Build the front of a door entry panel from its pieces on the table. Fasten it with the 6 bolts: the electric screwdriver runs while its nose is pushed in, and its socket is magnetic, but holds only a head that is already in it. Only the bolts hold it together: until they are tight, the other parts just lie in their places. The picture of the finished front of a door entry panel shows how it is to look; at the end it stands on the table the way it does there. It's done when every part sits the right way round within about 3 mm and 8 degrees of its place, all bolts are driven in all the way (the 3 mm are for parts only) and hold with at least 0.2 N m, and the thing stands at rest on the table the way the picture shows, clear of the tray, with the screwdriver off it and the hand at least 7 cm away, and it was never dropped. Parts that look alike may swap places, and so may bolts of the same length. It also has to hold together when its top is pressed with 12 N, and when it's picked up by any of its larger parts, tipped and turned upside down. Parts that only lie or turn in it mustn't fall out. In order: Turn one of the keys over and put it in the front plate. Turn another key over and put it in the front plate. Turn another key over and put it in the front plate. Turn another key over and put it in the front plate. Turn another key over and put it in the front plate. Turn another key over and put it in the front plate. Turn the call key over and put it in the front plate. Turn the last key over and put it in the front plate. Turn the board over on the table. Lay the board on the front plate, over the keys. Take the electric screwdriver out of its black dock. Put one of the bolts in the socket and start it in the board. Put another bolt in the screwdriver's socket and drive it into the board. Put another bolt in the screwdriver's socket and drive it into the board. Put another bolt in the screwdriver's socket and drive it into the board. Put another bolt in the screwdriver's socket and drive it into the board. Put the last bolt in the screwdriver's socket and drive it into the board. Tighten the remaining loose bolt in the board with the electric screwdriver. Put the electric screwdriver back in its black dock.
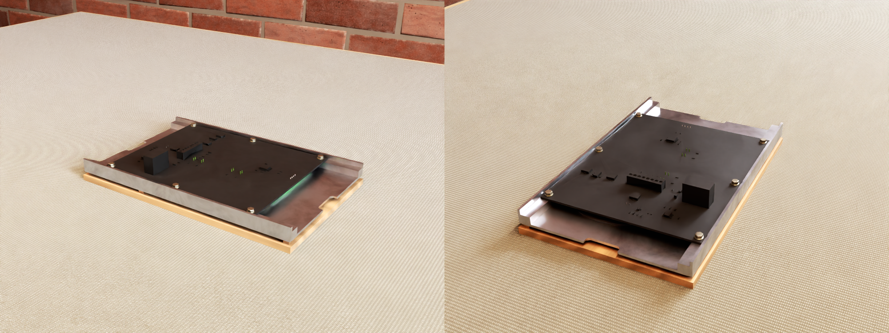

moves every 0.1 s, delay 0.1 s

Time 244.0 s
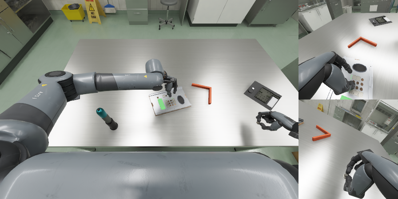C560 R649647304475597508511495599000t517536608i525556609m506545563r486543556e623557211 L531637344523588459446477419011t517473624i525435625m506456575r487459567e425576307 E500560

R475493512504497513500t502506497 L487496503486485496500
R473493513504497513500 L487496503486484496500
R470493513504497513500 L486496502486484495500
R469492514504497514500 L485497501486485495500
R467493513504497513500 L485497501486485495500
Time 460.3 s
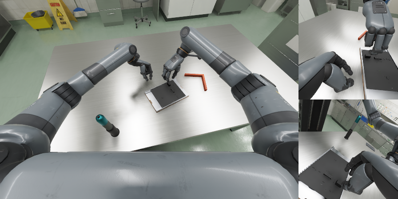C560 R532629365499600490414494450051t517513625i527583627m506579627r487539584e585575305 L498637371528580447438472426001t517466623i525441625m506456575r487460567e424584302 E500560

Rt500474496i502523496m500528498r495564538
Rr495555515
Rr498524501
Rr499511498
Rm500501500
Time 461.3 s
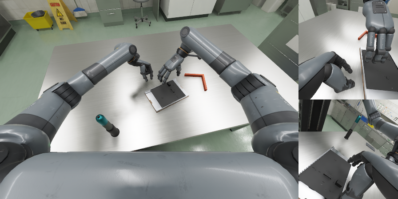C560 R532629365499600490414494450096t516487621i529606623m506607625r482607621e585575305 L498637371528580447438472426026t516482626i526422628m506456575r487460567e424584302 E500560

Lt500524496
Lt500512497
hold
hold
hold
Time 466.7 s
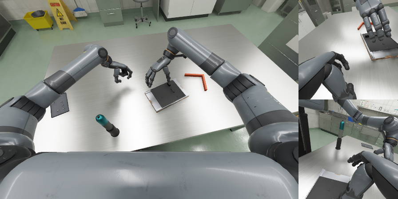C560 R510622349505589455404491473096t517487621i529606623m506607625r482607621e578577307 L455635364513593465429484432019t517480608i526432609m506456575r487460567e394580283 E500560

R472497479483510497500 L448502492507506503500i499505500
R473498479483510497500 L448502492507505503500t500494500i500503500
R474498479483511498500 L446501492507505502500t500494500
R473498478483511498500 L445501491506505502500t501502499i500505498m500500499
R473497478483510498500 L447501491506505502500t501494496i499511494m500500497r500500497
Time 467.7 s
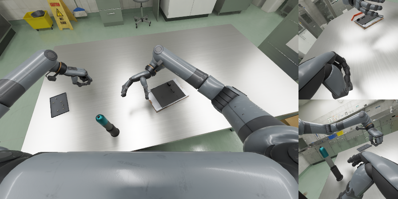C560 R479617323486543411401496514096t517487621i529606623m506607625r482607621e572590301 L397636355501599488417494444000t518462606i525447606m506457573r487460565e380571263 E500560

R475495478482508502500 L447498492504504501500i500497501
R477495479484506502500 L448499492504504501500
R481495482485505502500 L448498493504504501500
R484495484487504502500 L450498493503503500500
R486495486489503502500 L456499494503503500500
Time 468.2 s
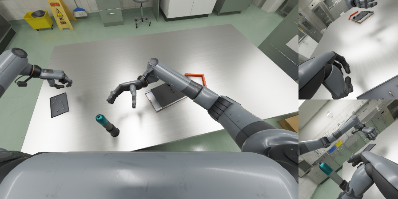C560 R467613312474514404404500526096t517487621i529606623m506607625r482607621e570597295 L369635351500600496414498450000t517466607i525441609m506456575r487460567e380570265 E500560

R489496487491502502500 L463500496
R492497488493502502500 L471500497501502501500
R494497490495501502500 L477500498501502501500
R495498491 L482501498501501500500
R496499493499500500500 L488501499
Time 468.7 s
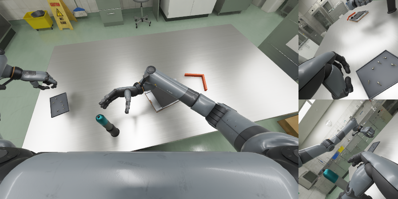C560 R461610305471500404404500529096t517487621i529606623m506607625r482607621e569601291 L351635349501600501412501453000t517466607i525441609m506456575r487460567e385568278 E500560

hold
R500500499 L499500500
hold
hold
hold
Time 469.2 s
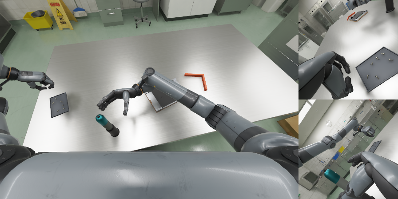C560 R460610304471499404404501529096t517487621i529606623m506607625r482607621e569601291 L349636349501600500412501453000t517466607i525441609m506456575r487460567e387567281 E500560

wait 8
R499500497t500512502i499491501m500496500r500496500
R497500489m500490500r501490500
R494499482t500510502i499493501m500488500r501488500
R493498480501500500500t500503500i500497500m500497500r500496500e505502497
R492498478t500511501i500493501m500501500r500496500
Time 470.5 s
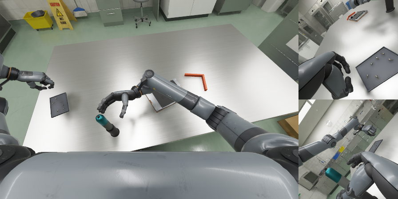C560 R459610299471500404404501529082t517499624i528597625m506596625r483596621e571602289 L349636349501600500412501453000t517466607i525441609m506456575r487460567e387567281 E500560

R492500474t501524500i499486501m500497500
R491500471t502537496i498479500m500490500
R491500470t500491499i500503499m500496500
R492500473
R493500477
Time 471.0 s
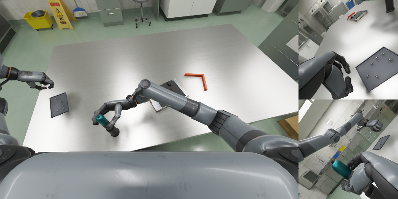C560 R454610284471500404404501529055t517516624i527585625m506592625r483594621e572605285 L349635349501600500412501453000t517466607i525441609m506456575r487460567e387567281 E500560

R495499481
R496500486e503499499
R497500490
R498500494
R499500496
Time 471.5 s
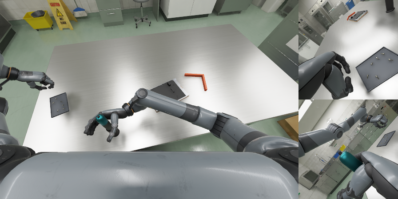C560 R452610276471500404404500529076t517501623i528592625m506593625r483594621e573605284 L349636349501600500412501453000t517466607i525441609m506456575r487460567e387567281 E500560

hold
hold
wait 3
Rt503508501i498483498m500493499r500498500
Rt510521500i497459484m500470490r502479497
Rt514547490i497452457m500453467r504453479
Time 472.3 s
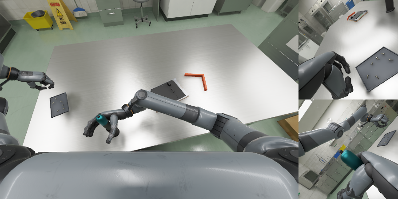C560 R451610275471500404404500529063t519505624i527581624m506588624r483592621e573605284 L349636349501600500412501453000t517466607i525441609m506456575r487460567e387567281 E500560

Rt514548484i499470446m500458449r504450454
Rt510539481i500492461m500479457r502469446
Rt506521486i501502483r500490465
Rt502511490i501503489m500500491r500499485
Rt501503496i501505491m500501492r500501490
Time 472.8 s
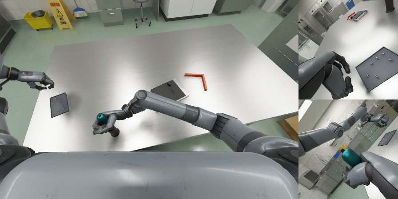C560 R451610275471500404404500529000t537558607i524539573m506538574r487535570e573606284 L349636349501600500412501453000t517466607i525441609m506456575r487460567e387567282 E500560

R501500503501501499500t500504498i501505490m500501492r500502489
Rt500502499i501506489m500502491r500502489
Ri501506489m500502490r499503488
Rt500503498i501507488m500503490r499504488
Ri501508488m500504489r499505487
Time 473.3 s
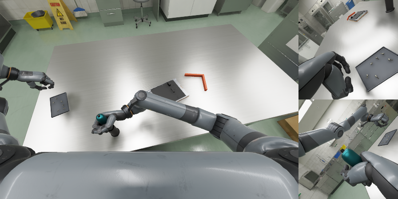C560 R451610275471499404404501529000t537559605i524538571m506537571r487534567e573606284 L349636349501600500412501453000t517466607i525441609m506456575r487460567e387567282 E500560

Ri501508487m500504489r499505487
Ri501509487m500505488r499506487
Ri501509487m500506488r499507487
Rr499508486
Ri501509487m500507488
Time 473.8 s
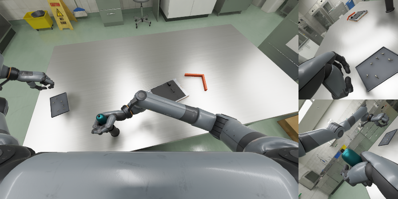C560 R451610274471499404404500529000t538559605i524537570m506536570r487534566e573606283 L349636349501600500412501453000t517466607i525441609m506456575r487460567e387567282 E500560

Rr499507486
hold
hold
Rr499508486
Ri501509487
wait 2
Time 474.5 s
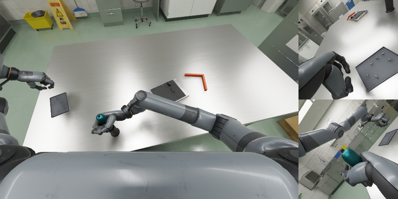C560 R451610274471498404404500529000t538558605i524537570m506536569r487533565e573606283 L349636349501600500412501453000t517466607i525441609m506456575r487460567e387567282 E500560

Rr499508486
hold
hold
Rr499507485
Rm500508489
hold
hold
Rr499508486
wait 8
Ri501509487
hold
hold
Rm500508490
hold
hold
hold
R503498505 L501500501499497500500
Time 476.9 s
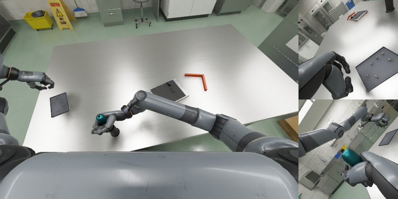C560 R451610274471498404404500529000t538558605i524537569m506536569r488533564e572606283 L349636349501600500412501453000t517466607i525441609m506456575r487460567e387567282 E500560

R503495505 L501501501498493499500
R502489504 L501502501498490498500
R502483503 L501503500498488498500
R502475503 L501503499497486498500
R501469501 L500503497497485497500
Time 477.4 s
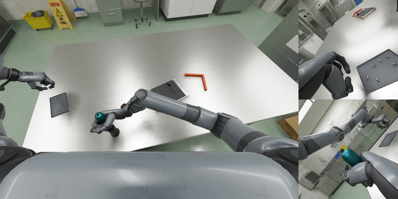C560 R451604275471499404404501529000t538558605i524537569m506536569r488533564e574604285 L349637349503600497421501439000t517466607i525441609m506456575r487460567e384569274 E500560

R500466501 L500502496498484497500e489500477
R501465501 L501502496498483497500
R501465501 L501501495498484497500
R502466502 L500501494498484497500
R509474509502504500500r499508487 L499500494498485497500
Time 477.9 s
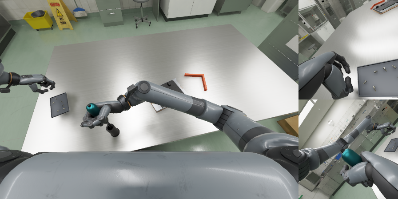C560 R451585276470500405405501530000t538558605i524537569m506536569r488532563e575598291 L350638346511599493445501416000t517466607i525441609m506456575r487460567e379569262 E500560

R518483516503509501500 L500500494499487497500
R528490526503513502500e535492490 L500500493500489498500
R534493532503515503500 L500500493500490498500
R537495535503515503500 L499501494500491498500
R539496536503515502500r499509488 L499503496500493498500
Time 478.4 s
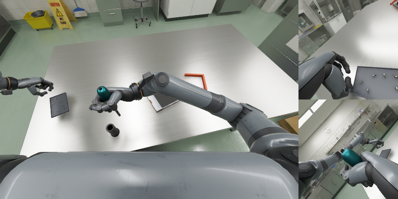C560 R465579290449503414414496551000t538558605i524537569m506536569r488532563e593595285 L350639343517598495464501407000t517466607i525441609m506456575r487460567e376567253 E500560

R539496537502514502500 L499504496500495498500
R538496537502513502500 L499505496500496499500
R538496537501512502500 L499506498
R538496537500512502500 L500507498
R538496538500512502500e514496483 L500505499
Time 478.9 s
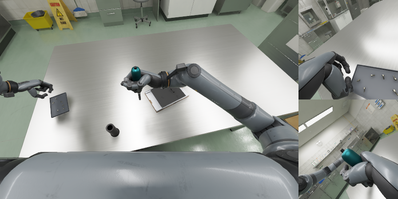C560 R484577309430503429429492570000t538558605i524537569m506536569r488532563e606593271 L349641342519598496470502405000t517466607i525441609m506456575r487460567e376568251 E500560

R539496538500511502500 Le499498501
R539497538499510501500r499509489
R538497536498509500500
R534496532498508500500
R529497527497507500500
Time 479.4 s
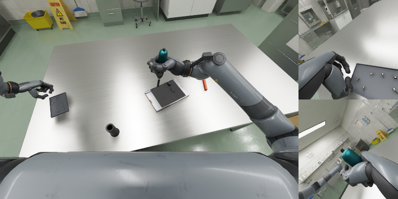C560 R505574331416500445445493583000t538558605i524537569m506536569r488533564e611590265 L349642341519598496470502405000t517466607i525441609m506456575r487460567e376567251 E500560

R522497522497506499500m500509491
R517497517497505499500e506491500
R513497512497504499500
R510498509497503498500
R506498505498502498500
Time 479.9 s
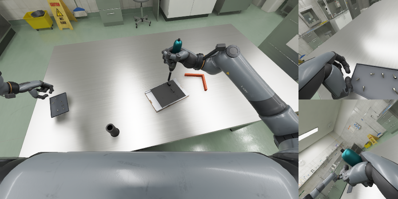C560 R514573340412497452452498588000t538558605i524537569m506536569r488533564e613587265 L349642341519598496470502405000t517466607i525441609m506456575r487460567e376567251 E500560

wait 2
Ri501510488
R500500500501500499500
hold
Rm500508490
hold
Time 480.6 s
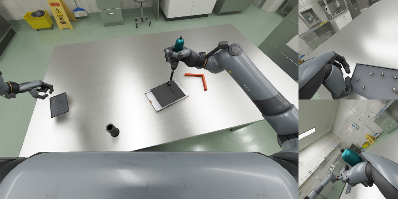C560 R515573341412498453453500588000t538558605i524537569m506536569r488533564e614586265 L349642341519598496470502405000t517466607i525441609m506456575r487460567e376567251 E500560

hold
Rr499509489
hold
hold
hold
hold
hold
hold
hold
Ri501509487
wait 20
Rm500508489
hold
hold
hold
hold
hold
Rm500508490
hold
hold
hold
hold
hold
hold
hold
hold
hold
hold
hold
hold
hold
hold
hold
hold
L501502500
L505508499
L507512498
L507514498
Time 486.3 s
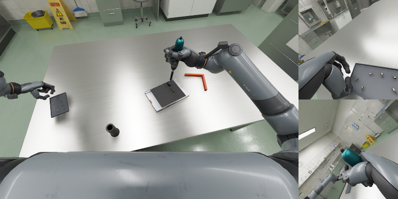C560 R515573341412498453453500588000t538558605i524537569m506536569r488533564e614586265 L351645341519598496470502405000t517466607i525441609m506456575r487460567e376569250 E500560

L506513499500501499500
L504511499
L501508499
L500507499
R500499499 L500504500
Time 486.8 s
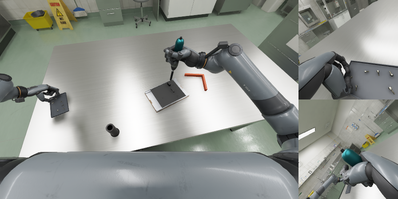C560 R515573341412498453453500588000t538558605i524537569m506536569r488533564e614586265 L353651341520598496469502405000t517466607i525441609m506456575r487460567e377572251 E500560

hold
L500500500
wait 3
L500500499
hold
Rm500508491 L500499499
hold
hold
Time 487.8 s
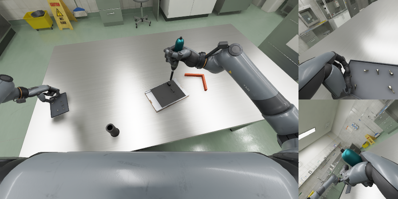C560 R515573341412498453453500588000t538558605i524537569m506536569r488533564e614586265 L353651340520598496469502405000t517466607i525441609m506456575r487460567e377572251 E500560

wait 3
L500502499
Rm500508490 L500503499
L500503500
L500502500
hold
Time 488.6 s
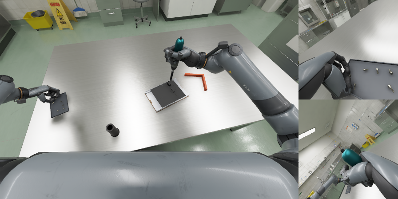C560 R515573341412498453453500588000t538558605i524537569m506536569r488533564e614586265 L353652340520598496469502405000t517466607i525441609m506456575r487460567e378573252 E500560

hold
Lt500501501
hold
Lt500500501i500501500
Lt500498500i500502499
Lt501496499i500504498m500500497r500500497
Lt500496499
Lt500497499m500500497r500500497
Li500502500m500500497r500500497
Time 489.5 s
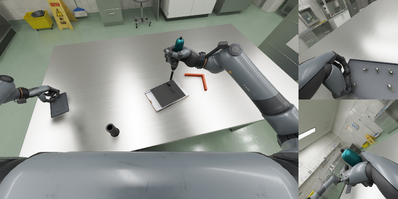C560 R515573341412498453453500588000t538558605i524537569m506536569r488533564e614586265 L353652340520598496469502405000t518462606i525445607m506456572r487460564e378573252 E500560

Lt500498500m500500497r500500497
Lm500500497r500500497
Lt500498500i500501500m500500497r500500497
L500499500i500502500m500500497
L500497500i500502499m500500497r500499498
